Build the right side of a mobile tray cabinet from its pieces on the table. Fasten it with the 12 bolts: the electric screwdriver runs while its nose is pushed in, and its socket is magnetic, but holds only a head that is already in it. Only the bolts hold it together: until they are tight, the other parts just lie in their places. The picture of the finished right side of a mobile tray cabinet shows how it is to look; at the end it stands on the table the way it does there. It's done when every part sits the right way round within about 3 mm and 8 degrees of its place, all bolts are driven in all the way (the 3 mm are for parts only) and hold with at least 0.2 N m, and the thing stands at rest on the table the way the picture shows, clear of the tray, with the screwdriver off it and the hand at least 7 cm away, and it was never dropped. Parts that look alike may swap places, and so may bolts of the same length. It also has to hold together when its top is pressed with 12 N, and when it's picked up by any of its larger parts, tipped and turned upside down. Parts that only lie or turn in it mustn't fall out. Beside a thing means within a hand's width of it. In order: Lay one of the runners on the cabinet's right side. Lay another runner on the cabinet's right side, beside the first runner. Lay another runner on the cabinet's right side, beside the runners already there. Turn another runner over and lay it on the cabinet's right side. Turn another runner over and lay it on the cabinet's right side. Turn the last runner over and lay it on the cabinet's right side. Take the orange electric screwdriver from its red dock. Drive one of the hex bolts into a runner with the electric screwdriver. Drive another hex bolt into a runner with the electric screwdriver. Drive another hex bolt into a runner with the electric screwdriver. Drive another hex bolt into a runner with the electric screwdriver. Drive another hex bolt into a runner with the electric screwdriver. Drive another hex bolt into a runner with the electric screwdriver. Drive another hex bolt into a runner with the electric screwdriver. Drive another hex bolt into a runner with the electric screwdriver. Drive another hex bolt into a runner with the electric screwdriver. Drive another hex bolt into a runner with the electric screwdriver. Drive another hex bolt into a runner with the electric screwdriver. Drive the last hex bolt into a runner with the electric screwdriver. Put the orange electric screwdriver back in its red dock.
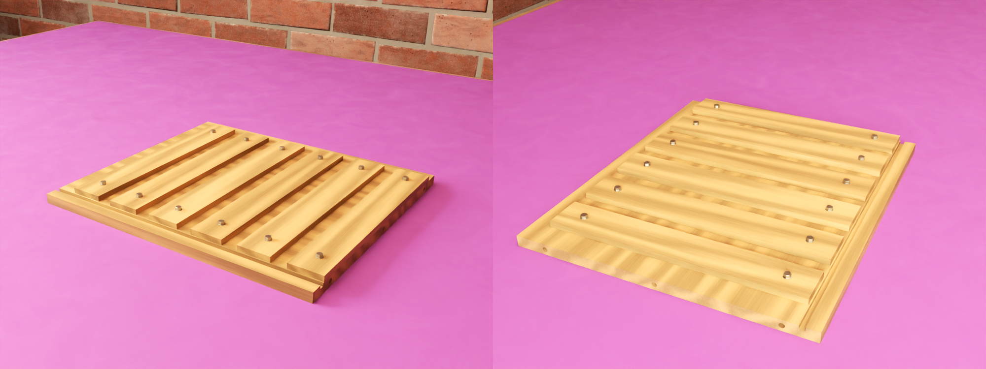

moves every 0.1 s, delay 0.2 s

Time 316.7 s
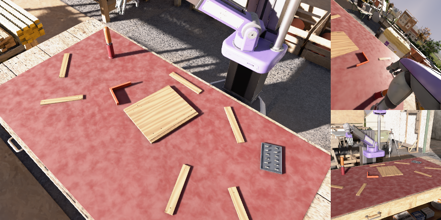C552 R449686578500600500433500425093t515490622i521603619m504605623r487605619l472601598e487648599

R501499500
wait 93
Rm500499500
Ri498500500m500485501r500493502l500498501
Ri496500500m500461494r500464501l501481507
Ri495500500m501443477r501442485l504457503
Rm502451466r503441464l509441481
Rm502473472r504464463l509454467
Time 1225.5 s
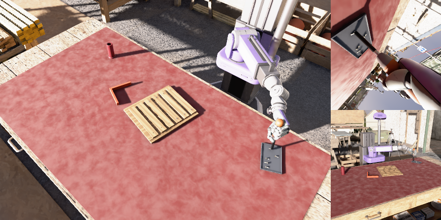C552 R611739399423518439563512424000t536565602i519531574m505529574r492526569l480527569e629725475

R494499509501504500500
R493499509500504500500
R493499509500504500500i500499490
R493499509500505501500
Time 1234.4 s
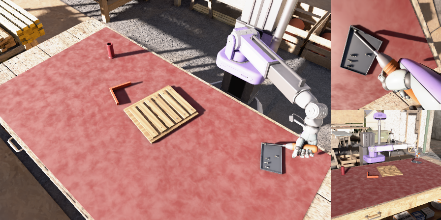C552 R647760383461533414532592521000t536566601i519532574m506529574r492526569l480527569e654719444

R499504502
R499503502i501500490
R499502502
R499501502m500500498
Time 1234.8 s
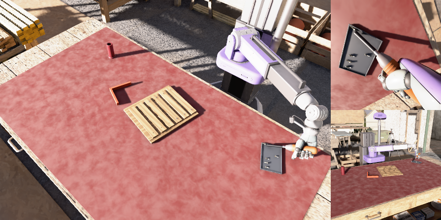C552 R647762383460533414531593521000t536565601i519532573m506529574r492526569l480527569e654721443

R499500502r500503484
R499499503
hold
R500498503t498503499
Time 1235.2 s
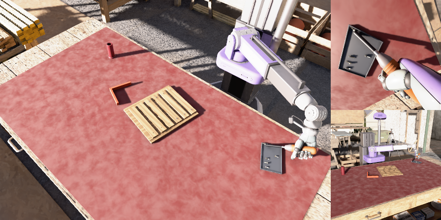C552 R646762384460533415531593521000t536565601i519532573m505529574r492526569l480527569e654722443

hold
Ri502499490
hold
hold
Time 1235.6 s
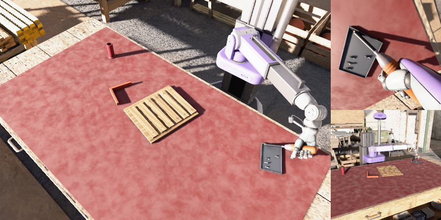C552 R647762384460533414531593521000t536565602i519532574m505529574r492526569l480527569e654722444

hold
R500498501500500499500
Rt498504498
Rl502500483
R500499501
Ri501499490
R500500501
hold
Rt498504497
Rl503500483
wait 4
Ri500499490
R500499502
hold
R500500502
hold
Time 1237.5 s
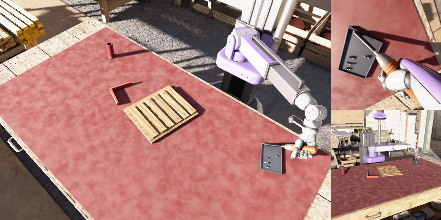C552 R647763384460533415531593522000t536565601i519532573m505529574r492526569l480527569e654722444

R500499502
hold
Rt498505498
Ri501499490
hold
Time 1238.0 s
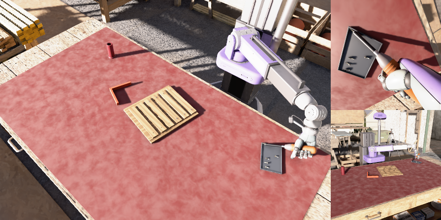C552 R647763385460533414531593522000t536565602i519531574m505529574r492526569l480527569e655722444

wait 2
R500498501
R501498500
R499498501
hold
R496498502
hold
R497499502t498505497i502499491
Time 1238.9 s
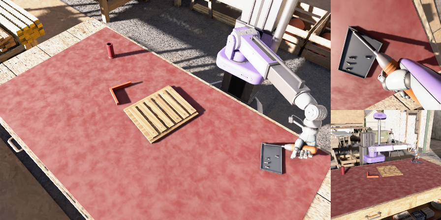C552 R647763385460533414531593522000t536565602i519531574m505529574r492526569l480527569e654722444

R499499501501500498500
R500502502506497496500m500500499
R501503502509495494500
R501502502507496495500i501499490
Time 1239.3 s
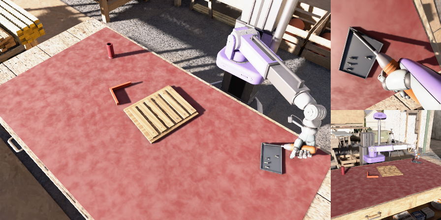C552 R646763385460534415531592522000t536565602i519531574m505529574r492526569l480527568e654722444

R500500502503498497500
Rt498506496m500500498
hold
hold
